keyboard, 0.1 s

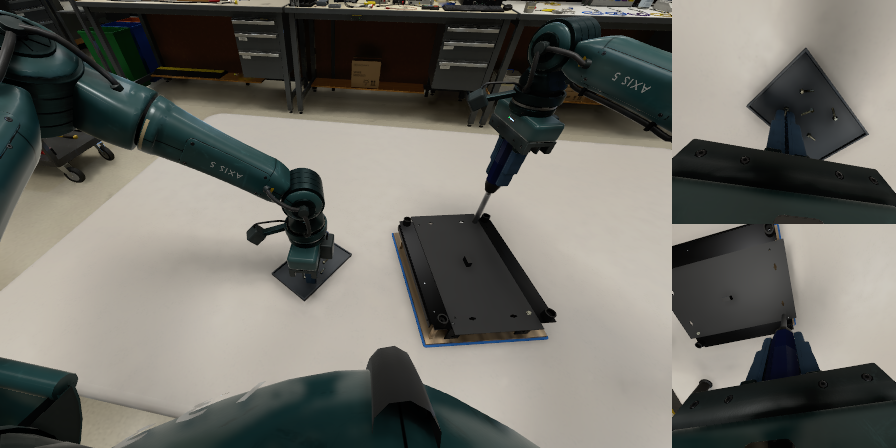R 308 301 437, 0 100 0, -9 0 100, 29. L -49 466 321, 0 100 0, 11 0 99, 2. Base. Head 10 45. Camera 1241, 0 71 71, 100 0 0

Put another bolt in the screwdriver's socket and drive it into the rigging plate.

R> r3 x29 L> d2 r4 s1 e2 l1 x2
